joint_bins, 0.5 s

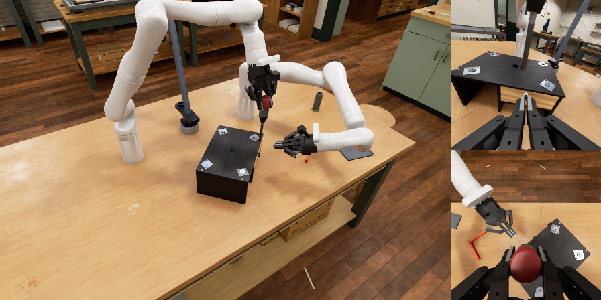R joints 39 30 -37 65 41 82 106, 445 101 372, 41 1 -91, 1 -100 -1, 35. L joints -20 78 -52 53 -7 106 108, 498 166 177, -71 -64 -31, -70 69 18, 2. Camera 1112 -518 932, -62 42 -66, 54 84 2

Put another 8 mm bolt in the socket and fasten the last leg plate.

128 128 128 128 128 128 128 77 131 133 116 154 128 104 154 0
